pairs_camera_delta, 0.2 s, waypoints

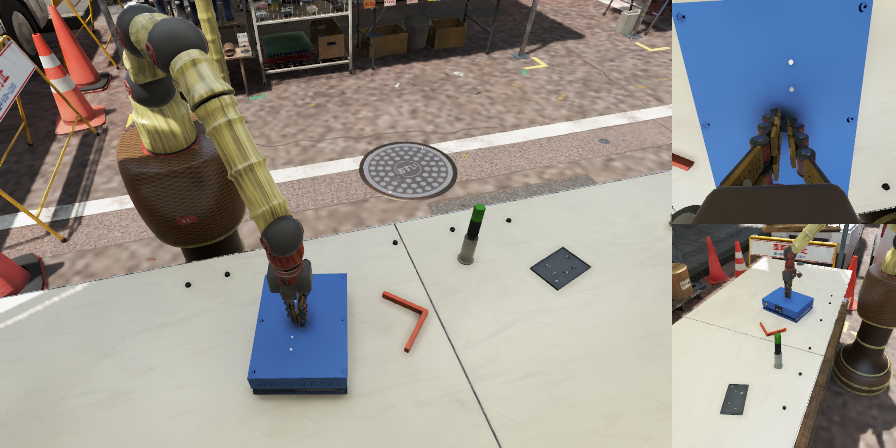R -92 221 994, 4 72 70, -100 2 4, 7. Base. Camera 961, -4 -71 -70

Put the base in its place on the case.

position x=-1 y=+0 z=+1 rotation rx=-0.2 ry=-0.1 rz=+0.1 grip=-7
